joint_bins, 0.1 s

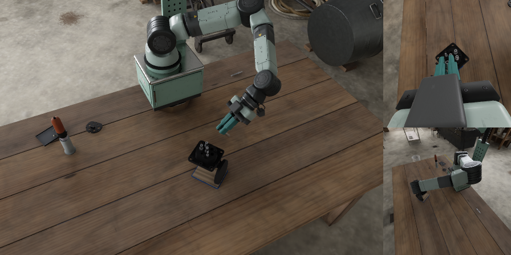R joints -70 70 -75 103 22 56 83, 455 10 258, 4 -74 -67, -100 -5 0, 9. Camera 1028 -410 1113, -57 29 -77, 44 90 2

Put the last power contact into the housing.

132 135 128 123 126 135 134 0
